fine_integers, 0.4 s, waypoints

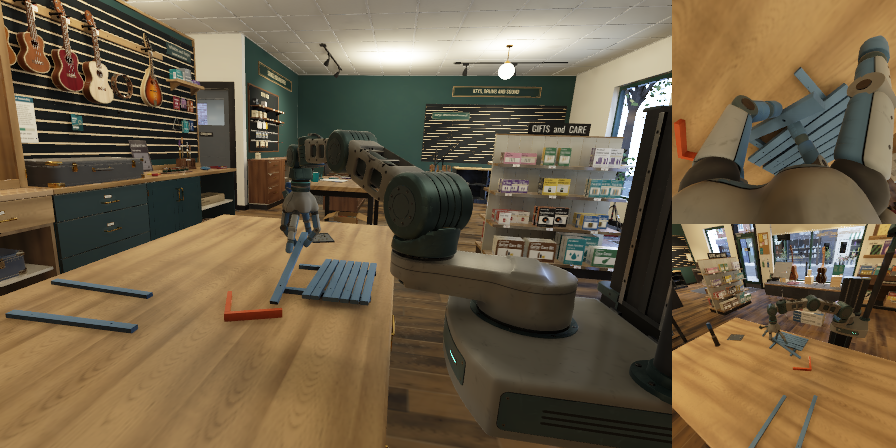R 560 -458 107, 0 -1 -100, -100 0 0, 17, tips 0 -16 158, 114 0 147, 0 20 158, -112 0 148. Base. Camera 277 583 398, 16 -96 -21, -99 -17 4
55970,-45794,10697,22162,-22235,89,1741,0,-1628,15789,11381,0,14666,0,2013,15764,-11195,0,14763,0,0,0

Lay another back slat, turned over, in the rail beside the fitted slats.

56080,-42264,16329,22157,-22229,8,274,0,-1235,15568,11160,0,14760,0,1432,15505,-11183,0,14720,0,0,0
